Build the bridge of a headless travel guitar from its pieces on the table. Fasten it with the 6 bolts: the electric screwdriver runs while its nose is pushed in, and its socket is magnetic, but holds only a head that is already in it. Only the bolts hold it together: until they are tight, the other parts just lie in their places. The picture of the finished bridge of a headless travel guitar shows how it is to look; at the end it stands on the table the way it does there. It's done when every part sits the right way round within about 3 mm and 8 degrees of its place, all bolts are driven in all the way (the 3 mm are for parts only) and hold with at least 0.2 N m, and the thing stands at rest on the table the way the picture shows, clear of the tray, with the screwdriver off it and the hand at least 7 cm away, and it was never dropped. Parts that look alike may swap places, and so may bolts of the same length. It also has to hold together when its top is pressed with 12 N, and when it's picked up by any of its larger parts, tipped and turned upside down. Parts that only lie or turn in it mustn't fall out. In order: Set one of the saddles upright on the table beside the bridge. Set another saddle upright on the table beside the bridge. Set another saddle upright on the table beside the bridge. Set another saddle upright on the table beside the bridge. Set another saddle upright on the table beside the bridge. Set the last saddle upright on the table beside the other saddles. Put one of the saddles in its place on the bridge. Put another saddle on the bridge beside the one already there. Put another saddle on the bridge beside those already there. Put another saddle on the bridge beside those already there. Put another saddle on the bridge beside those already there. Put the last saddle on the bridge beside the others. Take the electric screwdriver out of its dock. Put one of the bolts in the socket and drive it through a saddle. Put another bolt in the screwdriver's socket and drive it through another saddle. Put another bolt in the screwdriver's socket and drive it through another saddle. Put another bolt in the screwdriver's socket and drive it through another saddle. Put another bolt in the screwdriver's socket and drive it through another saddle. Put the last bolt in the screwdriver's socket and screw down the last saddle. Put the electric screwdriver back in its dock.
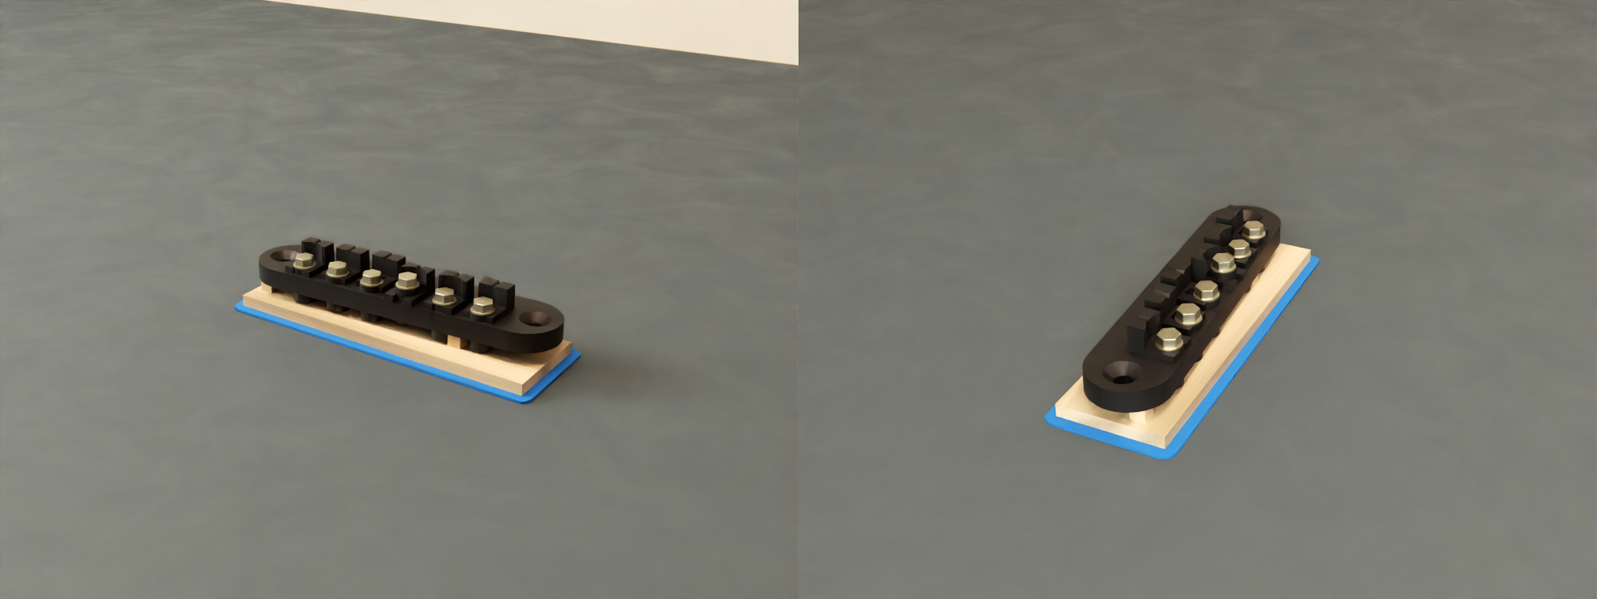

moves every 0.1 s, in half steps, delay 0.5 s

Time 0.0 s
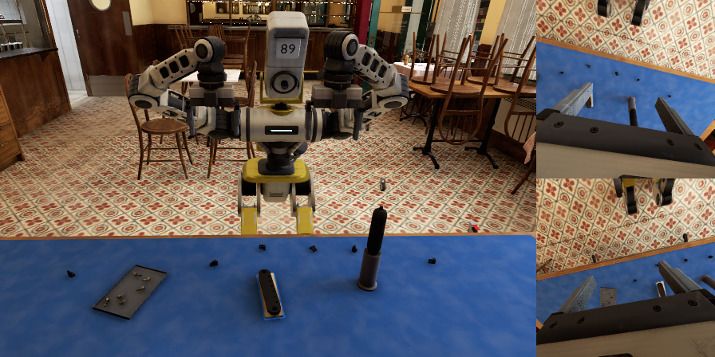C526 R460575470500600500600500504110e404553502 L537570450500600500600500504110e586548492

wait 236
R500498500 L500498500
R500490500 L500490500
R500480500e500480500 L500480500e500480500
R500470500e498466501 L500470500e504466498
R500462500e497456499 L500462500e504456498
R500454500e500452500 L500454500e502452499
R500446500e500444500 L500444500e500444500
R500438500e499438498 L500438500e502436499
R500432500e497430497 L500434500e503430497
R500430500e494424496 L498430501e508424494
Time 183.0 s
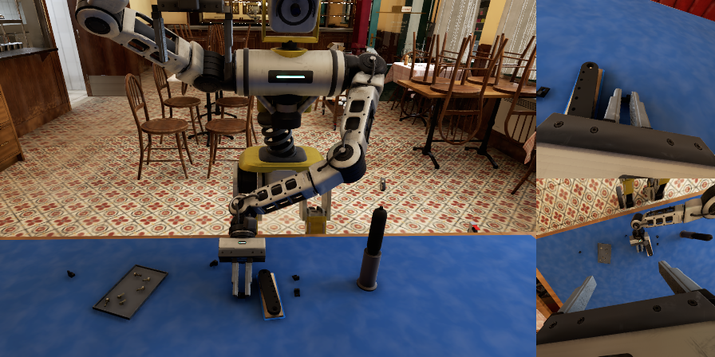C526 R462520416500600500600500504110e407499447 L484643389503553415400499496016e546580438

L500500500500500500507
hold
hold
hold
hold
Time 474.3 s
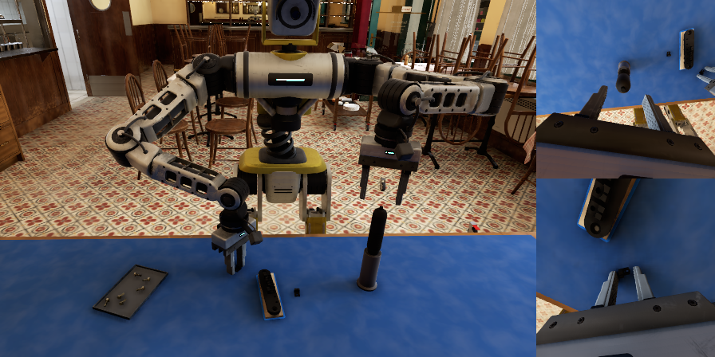C526 R478646415500600500440500420028e413572439 L558588404500600500405500530062e619539442

hold
R500500500502500499497
hold
R499500498500500500497
hold
R500500500500500500497
hold
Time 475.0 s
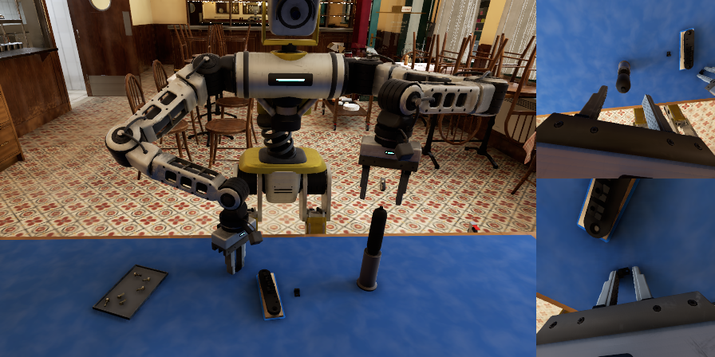C526 R478646415500600500440500420022e413572439 L558588404500600500405500530062e619539442

R500500500500500500497
hold
R500498500500500500497
R501494502500500500497
R501486502500500500497
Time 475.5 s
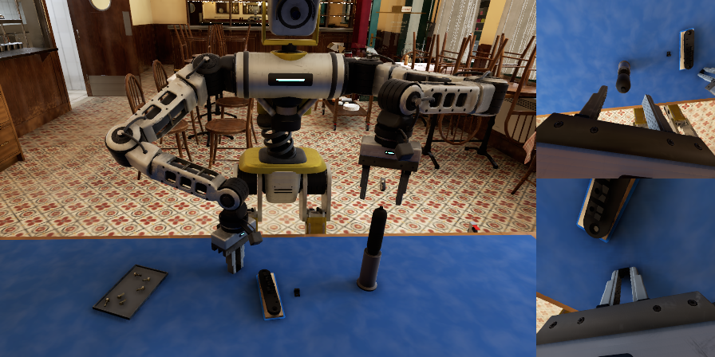C526 R478646415500600500440501420018e413572439 L558588404500600500405500530062e619539442

R500476500
R500472500500500500497
R500474500
R500480500
R499488498
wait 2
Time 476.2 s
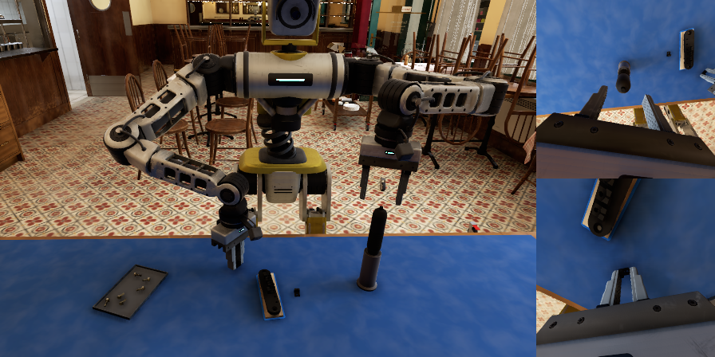C526 R478643415500600500440500420018e412571439 L558588404500600500405500530062e619539442

hold
hold
hold
hold
hold
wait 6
